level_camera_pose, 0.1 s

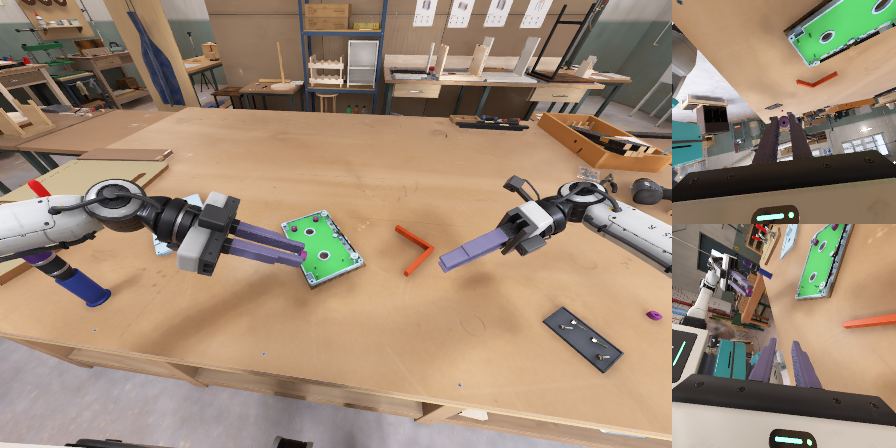R 223 362 275, -88 42 -22, 33 88 34, 29. L -73 317 260, 89 46 5, 0 -9 100, 18. Base. Camera 514, 0 68 73, 100 0 0
R556591319412542478533588534029 L482579315589546505500491600018 B500500500

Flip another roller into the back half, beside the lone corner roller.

R567591318419555480543579544029 L480583315581558511493490599013
